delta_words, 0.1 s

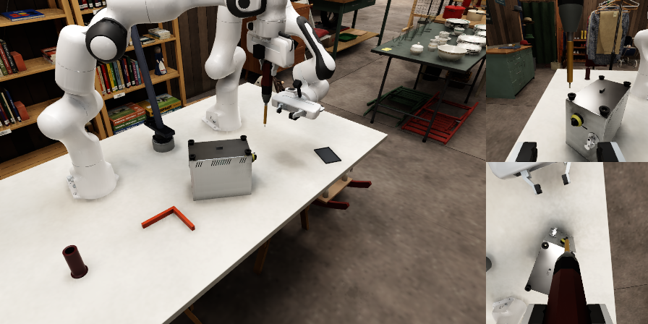R 84 371 1033, 0 100 0, 55 0 -83, 34. L 169 577 1132, -63 6 -77, -77 0 63, 51. Camera 847, 0 58 81, 100 0 0

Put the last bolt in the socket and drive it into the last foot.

R left 45 up 15 away 1 tipaway 0 close 10 L right 18 up 19 away 33 tipaway 0 open 9
